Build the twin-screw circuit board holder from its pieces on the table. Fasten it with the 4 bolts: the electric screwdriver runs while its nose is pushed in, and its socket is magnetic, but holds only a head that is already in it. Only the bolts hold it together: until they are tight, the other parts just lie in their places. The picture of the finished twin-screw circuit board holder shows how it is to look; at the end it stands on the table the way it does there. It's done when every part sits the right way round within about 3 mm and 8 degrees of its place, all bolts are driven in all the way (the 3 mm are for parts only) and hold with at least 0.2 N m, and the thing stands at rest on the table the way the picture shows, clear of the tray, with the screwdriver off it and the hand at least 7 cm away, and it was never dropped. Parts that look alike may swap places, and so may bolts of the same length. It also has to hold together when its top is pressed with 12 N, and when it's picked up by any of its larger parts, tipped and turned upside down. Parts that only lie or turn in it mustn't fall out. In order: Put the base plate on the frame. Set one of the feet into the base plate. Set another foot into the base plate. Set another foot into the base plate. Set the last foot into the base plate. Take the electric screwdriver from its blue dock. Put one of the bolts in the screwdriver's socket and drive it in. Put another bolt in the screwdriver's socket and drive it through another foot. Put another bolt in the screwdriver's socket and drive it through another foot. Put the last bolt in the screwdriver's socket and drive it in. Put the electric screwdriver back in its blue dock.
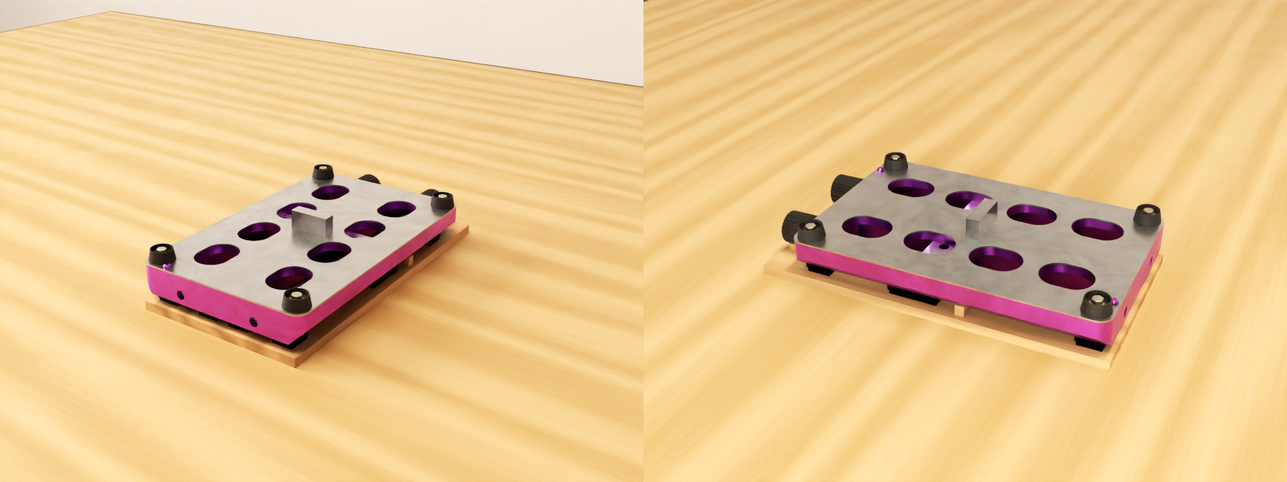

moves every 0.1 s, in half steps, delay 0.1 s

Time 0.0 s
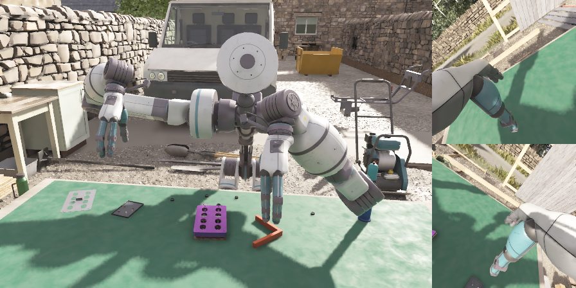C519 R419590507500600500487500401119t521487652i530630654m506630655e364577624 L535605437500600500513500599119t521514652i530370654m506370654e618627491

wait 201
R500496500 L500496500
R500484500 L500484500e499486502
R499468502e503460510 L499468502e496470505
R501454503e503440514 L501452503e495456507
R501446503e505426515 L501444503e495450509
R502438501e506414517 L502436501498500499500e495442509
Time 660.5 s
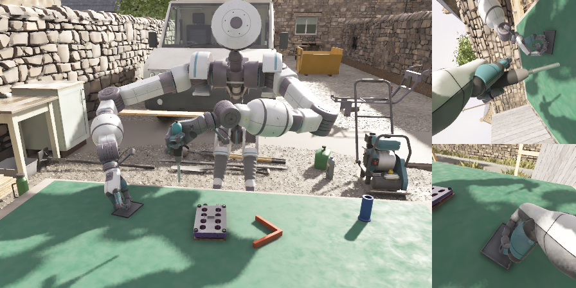C519 R412671543542591494486500401000t525549633i528567636m509555582e364589678 L458597511447539425582503443000t585382597i530461589m507460573e610588581

hold
Rt500498500i500502500
Rt500497500i500504500m500500502
Rt499494500i499507500m500499506
Rt499491500i498509499m500500507
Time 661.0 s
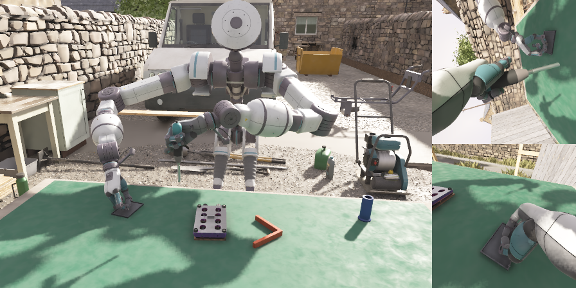C519 R412671543542591494486500401000t525547633i528569636m509555582e364589678 L458597511447539425582503443000t585382597i530461589m507460573e610588581

Rt499492500i498507499m500500507
Rt500495500i499504500m500500505
hold
Rm500500502
hold
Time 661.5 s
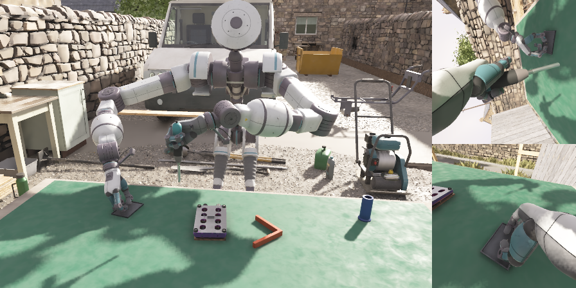C519 R412671543542591494486500401009t524537633i526578636m509555593e364589678 L458597511447539425582503443000t585382597i530461589m507460573e610588581

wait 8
R500498500t500497500i500503500
R502494501500500504500t500495500i499505500
R502490501501500509500
R503488503500500513500
R504486501500500517500
R502484501500500522500
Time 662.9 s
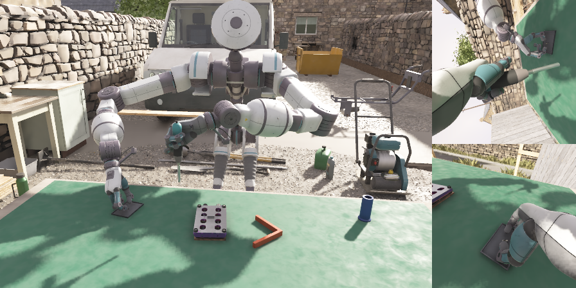C519 R412670543539592495486500401016t524533633i525583636m509555593e364588678 L458597511447539425582503443000t585382597i530461589m507460573e610588581

R501480498502500524500
R499478502502502529500
R499478502501502530500
R497478501501500530500
R497482501501500526500
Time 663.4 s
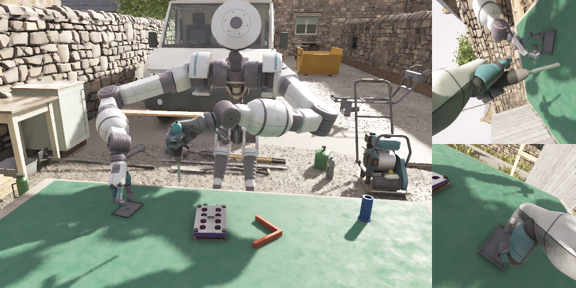C519 R411665543517598495486497401016t524533633i525583636m509555593e364586677 L458597511447539425582503443000t585382597i530461589m507460573e610588581

R499484502501500520500
R499490502501500515500
R500492500500500511500
hold
R500498500501500503500
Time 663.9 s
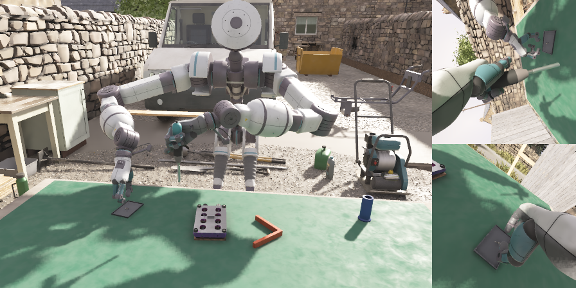C519 R410662544501600495486496401016t524533633i525583636m509555593e364586675 L458597511447539425582503443000t585382597i530461589m507460573e610588581

hold
hold
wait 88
R500502500t500502500i500497499
R502510501t500505500i501494500
R504520501t500509500
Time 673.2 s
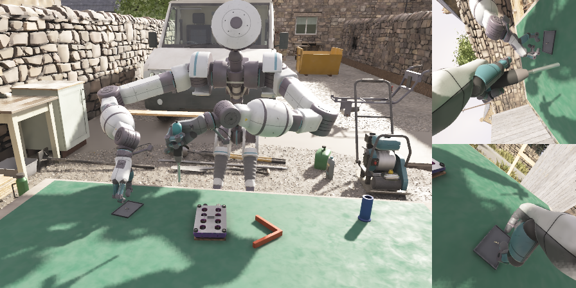C519 R410662544500600496486496401016t524533633i526583635m509555593e364586675 L458597511447539425582503443000t585382597i530461589m507460573e610588581

R504530500t500509500i501495500
R503536497i501495500e506508489
R503534497503500499500t500496499i500497499
R503526497t501503497i501491496m500500497
R503516499500498500500t502511494i503485493m500499496
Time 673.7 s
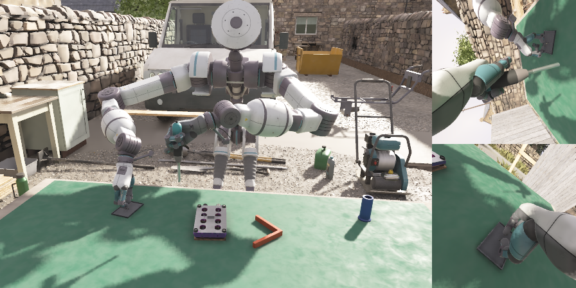C519 R411669543500600497486497401002t524542633i527574635m509555593e366588673 L458597511447539425582503443000t585382597i530461589m507460573e610588581

R502510501t502515494i503485493m500499496
Ri501492497m500500496
Rt499496504i498509505m500500504
hold
Rm500500503
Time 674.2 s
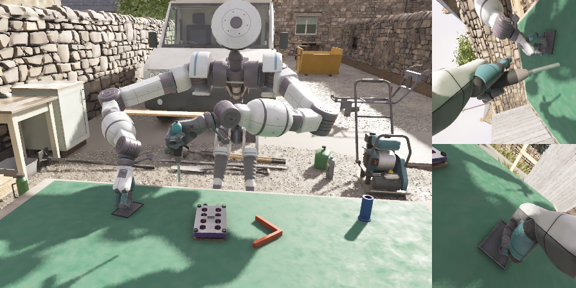C519 R411671543500600497487497401000t525548630i528565632m509554588e366589672 L458597512447539425582503443000t585382597i530461589m507460573e610588581

Ri499503501m500501501
hold
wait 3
R499502502
R499504502
R500506500
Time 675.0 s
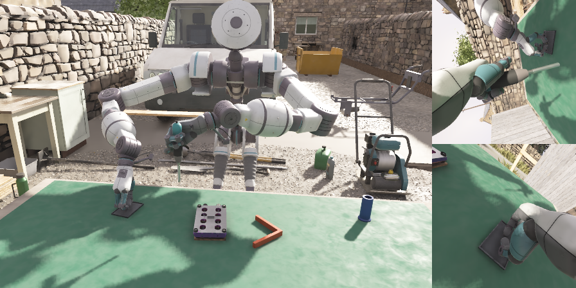C519 R411671543500600497487497401000t524544633i527573635m509555593e366589672 L458597511447539425582503443000t585382597i530461589m507460573e610588581

hold
R502504501
R500504500
R500506500
hold
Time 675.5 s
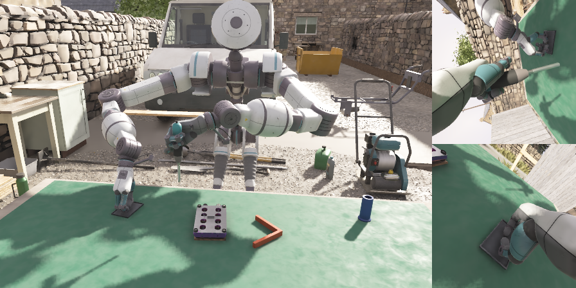C519 R411673543500600497487497401000t524544633i527573635m509555593e366590672 L458597511447539425582503443000t585382597i530461589m507460573e610588581

R500504500
R500500500
hold
Rt500499500
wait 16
Ri500500501
Rt500502500i500498500
Rt500505500i501495500
Ri501495500
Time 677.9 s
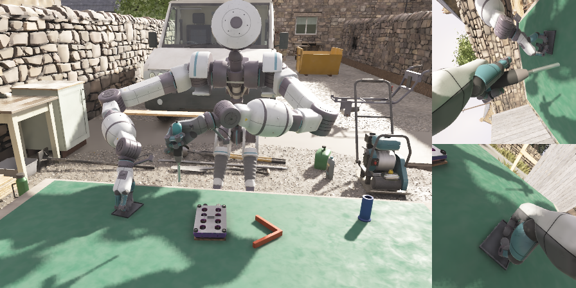C519 R411673543500600497487497401000t524544633i527572635m509555593e366590672 L458597511447539425582503443000t585382597i530461589m507460573e610588581

Rt500504500i501495500
Rt500504500i500496500
Rt500499500i500499500
Rt500502499i500497499m500500498
Rt500502498m500499496
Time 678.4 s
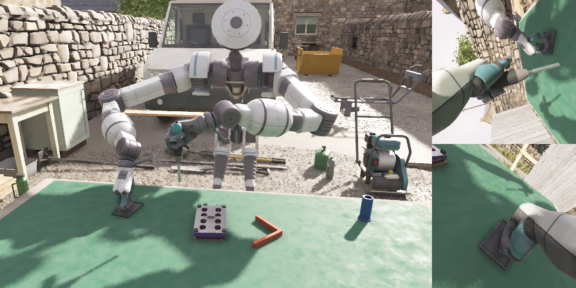C519 R411673543500600497487497401000t524549633i528566635m509555593e366590672 L458597511447539425582503443000t585382597i530461589m507460573e610588581

R500502500
Rt500503499m500500496
Rm500500496
Rm500500496
Rm500500496
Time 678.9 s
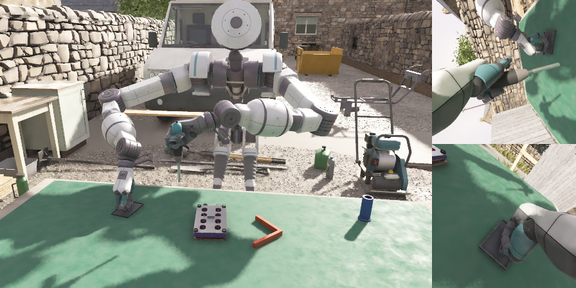C519 R411673543500600497487497401000t524549633i528565635m509554586e366590672 L458597512447539425582503443000t585382597i530461589m507460573e610588581

Re511548517
Rm500501498
R499504504
hold
hold
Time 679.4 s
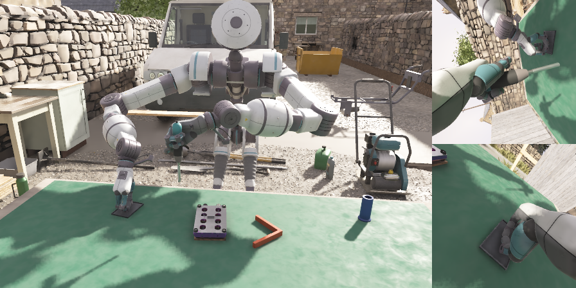C519 R411673543500600497487497401000t524549633i528565635m509555582e368596674 L458597512447539425582503443000t585382597i530461589m507460573e610588581

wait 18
R500498500
R503490499 L503498499
R507478498 L504496495501498498500
R513466499497496503500 L507494492501496498500
R517462500492490505500 L510492491501494498500
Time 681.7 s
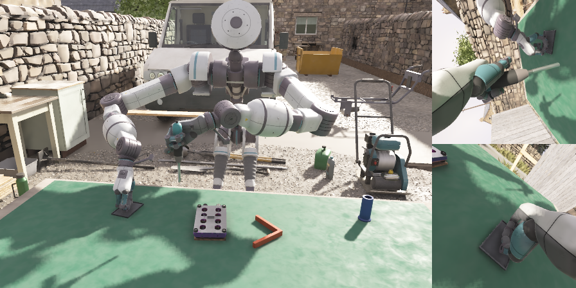C519 R411671543500600497487497401000t524549633i528565635m509555582e368596674 L459597511447539425583503444000t585382597i530461589m507460573e610588581

R522464500488484508500 L512492490501494498500
R523468500485480511500t501502499 L514490486499492497500
R527470502482476513500 L517490483499492497500
R529472502480474514500 L519488479498490499500
R530474500480472514500 L519486479498488499500
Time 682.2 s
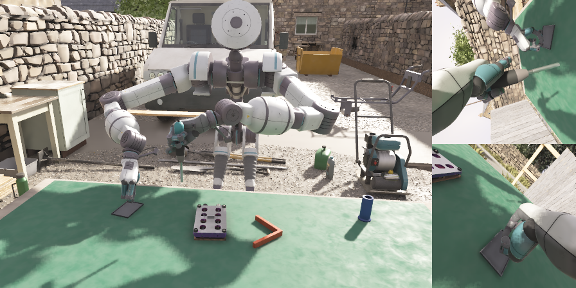C519 R416663542493599486502486401000t524549633i528565635m509555582e366593677 L462595507452539421586501448000t585382597i530461589m507460573e611586581

R529476498479472516500 L516488480499488497500
R526478499477472515500t501503498i501497498 L515490482499488497500
R528482500478472513500 L515490484499488497500
R528484500478472513500 L513490488501488498500
R529484498478472513500i500497499e496496509 L511490489500488500500
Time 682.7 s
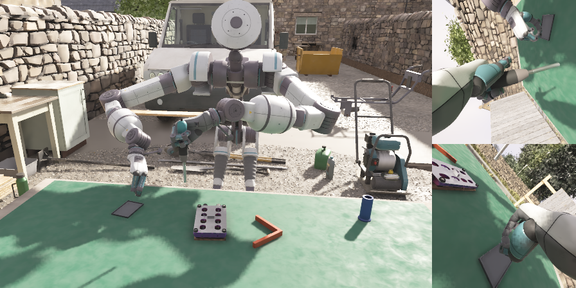C519 R423656541486593466528470409000t525549633i528565635m509555582e365593681 L466593502460537416590500457000t585382597i530461589m507460573e612586581

R527488497478472513500 L510492491500488500500
R526490495478472513500 L509494493501488498500
R525490497478472513500 L509492493501488498500
R525488497478472513500 L508492495498488499500
R527488497478472513500 L508494496500488500500
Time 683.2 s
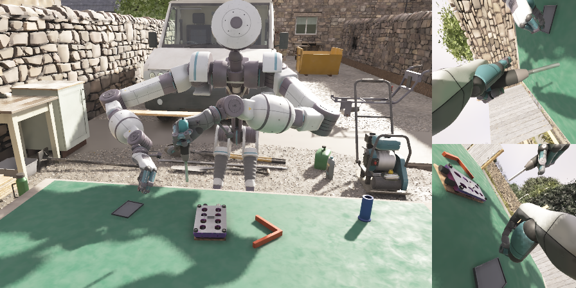C519 R430653539486583446552459425000t525549633i528565635m509555582e364593683 L469591499469537412594499466000t585382597i530461589m507460573e611588582

R527490495478472513500 L506496500500488500500
R527492497478472513500 L504496500500488500500
R526490495478472513500 L504498501500488500500
R526490495478472513500 L502496501500488500500
R528492493478472513500 L503498503502488501500
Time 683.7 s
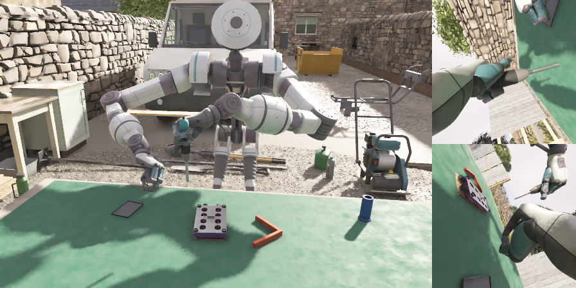C519 R437649538492569428573455448000t525549633i528565635m509555582e365596684 L471590499477536409597499476000t585382597i530461589m507460573e609593583

R529494492478472513500 L502500505502488501500
R531494492476472512500t500503499 L502500507502488501500
R529494492476472512500 L499500508500488500500
R529496492478472513500 L497500507502488501500
R529492490478472513500 L496502509502488501500
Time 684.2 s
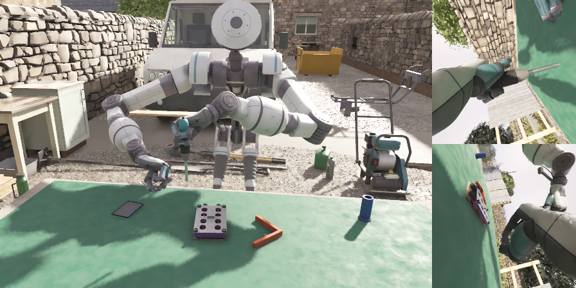C519 R445647535504553416587457477000t525549633i528565635m509555582e367601683 L472590499486536408599500485000t585382597i530461589m507460573e606598584

R529494490477474511500 L498504510502488501500
R531494490477474511500 L497506514502488501500
R534496489476472512500 L494506515502488501500
R535496487478472513500 L494506515502488501500
R537498486478472513500 L494510517504488501500
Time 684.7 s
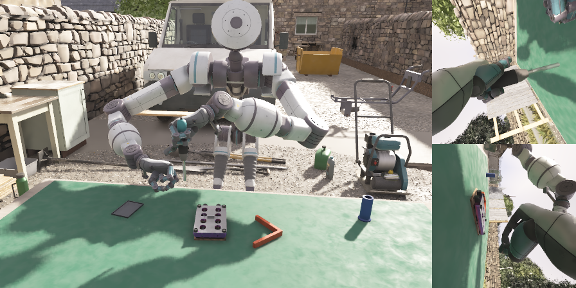C519 R453645532520537409594466506000t525549633i528565636m509555582e371606678 L471592502495536407600501495000t585382597i530461589m507460573e602603585

R538496484476474512500 L491510518504490501500
R541498483476474512500 L490510520504490501500
R539498482479476511500 L492512521502490501500
R539496482481478512500 L493512519503490503500
R535496486484484509500 L494510515503492503500
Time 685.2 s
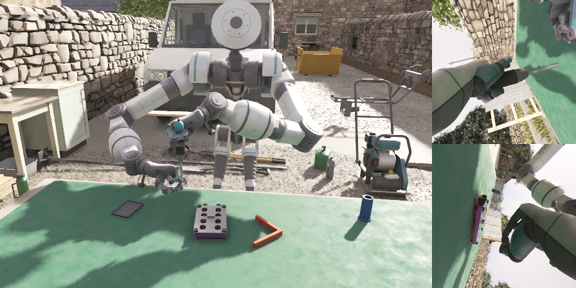C519 R463644529537522410592480533000t524549633i528565635m509555582e376610669 L470595506503538408600502504000t585382597i530461589m507460573e597608586

R531492486489488507500 L496506511502494501500
R522494491494492504500 L498504510502496501500
R515494495497496503500
L499500502502498501500
R503498499
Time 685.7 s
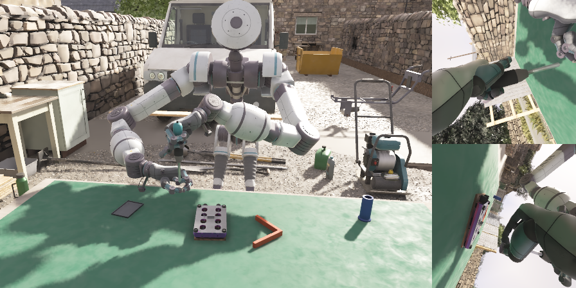C519 R470642526545516412589488544000t524549633i528565635m509555582e380612662 L469597509507539408600504509000t585382597i530461589m507460573e595611587

hold
R500500500
hold
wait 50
L501500503
L505502504
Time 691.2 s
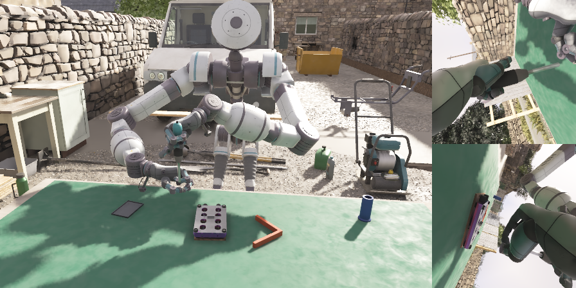C519 R471642526545516412589488544000t524549633i528565635m509555582e380612662 L469597509507539408600503509000t585382597i530461589m507460573e594611587

L509508505
L511512504
L511516504
L509518504
L506518502
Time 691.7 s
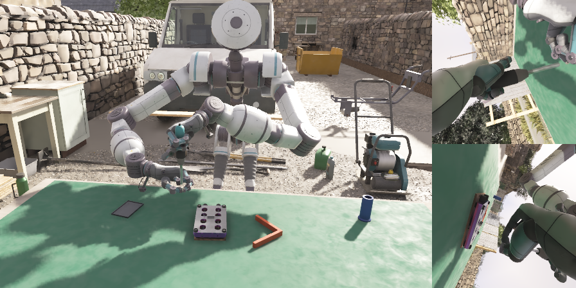C519 R471642526545516412589488544000t524549633i528565635m509555582e380612662 L471600510507539408600503509000t585382597i530461589m507460573e596613588

Ri501497498 L502514501
R500498500 L500508500
L499506502
L499504502
L501504503
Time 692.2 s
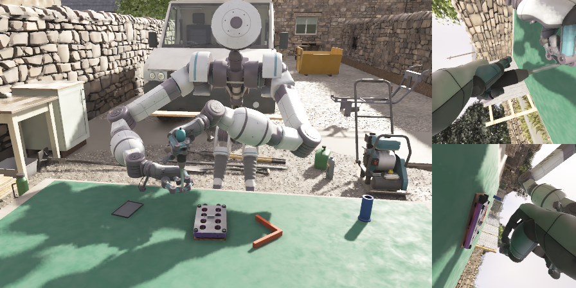C519 R471642526545516412589488544000t524549633i528565635m509555582e380612662 L472603510507539408600503509000t585382597i530461589m507460573e597615590

L502504501
L502506501
L500506500
L500508500
L500508500
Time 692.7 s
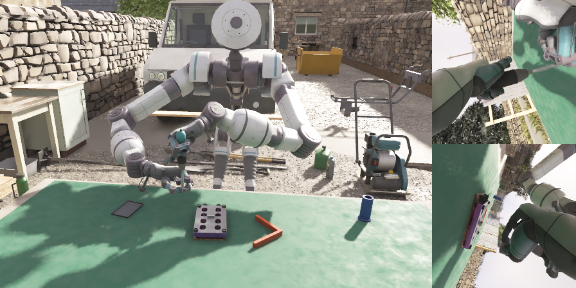C519 R471642526545516412589488544000t524549633i528565635m509555582e380612662 L472605510507539408600504509000t585382597i530461589m507460573e598616590

L502510501
L502510501
R500498500 L503512499
Ri500497498 L503512499
L501510498
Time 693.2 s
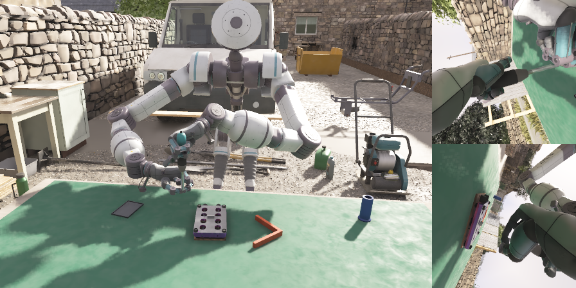C519 R471643526545516412589488544000t526549634i528565635m509555582e380612662 L472606510507540408600504509000t585382597i530461589m507460573e598617591

L501508498
R500494500498500499500 L501508498
R501496503494500500500
R501496503490500498500
R499496502486500497500 L500506500
